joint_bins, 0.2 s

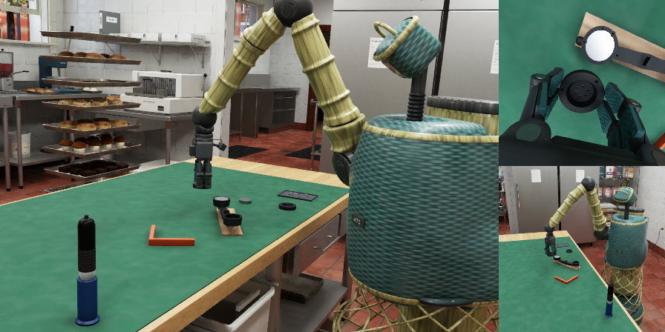R joints 156 4 -43 123 22 -39 131, 484 -549 114, 0 1 -100, 17 99 1, 64. Torso joints 452. Base. Camera 975 1100 523, -37 -91 -20, -93 36 5

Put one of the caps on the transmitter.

131 128 127 136 128 134 125 123 128 128 128 128
